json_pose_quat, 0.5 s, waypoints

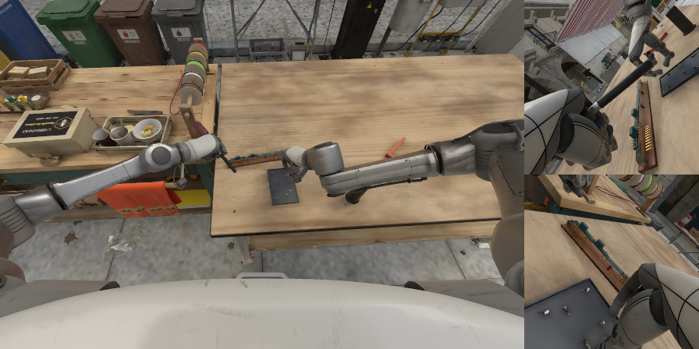R 542 -102 25, 0 0 -100, 86 51 0, 2, tips 18 37 122, 19 64 124, 7 47 80, -11 44 71. L 588 146 71, 41 -25 -88, -41 81 -43, 0, tips 23 -69 112, 22 -45 69, 6 -43 69, -11 -40 63. Base. Head 0 58. Camera 125 1 684, 53 0 -85, 0 -100 0
{"right": {"position": [0.542, -0.102, 0.025], "rotation": [0.001, -0.494, -0.869, 0.002], "gripper": 0.002, "thumb": [0.018, 0.037, 0.122], "index": [0.019, 0.064, 0.124], "middle": [0.007, 0.047, 0.080], "ring": [-0.011, 0.044, 0.071]}, "left": {"position": [0.588, 0.146, 0.071], "rotation": [0.169, -0.253, 0.935, -0.181], "gripper": 0.000, "thumb": [0.023, -0.069, 0.112], "index": [0.022, -0.045, 0.069], "middle": [0.006, -0.043, 0.069], "ring": [-0.011, -0.040, 0.063]}, "base": [0.000, 0.000, 0.000], "head": [0.000, 1.013]}

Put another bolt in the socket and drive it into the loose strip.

{"right": {"position": [0.541, -0.095, 0.008], "rotation": [0.002, -0.494, -0.869, 0.000], "thumb": [0.017, 0.037, 0.122]}, "left": {"position": [0.588, 0.146, 0.072], "rotation": [0.170, -0.253, 0.935, -0.180], "thumb": [0.024, -0.071, 0.111], "index": [0.022, -0.046, 0.069], "middle": [0.006, -0.047, 0.067], "ring": [-0.011, -0.043, 0.061]}}
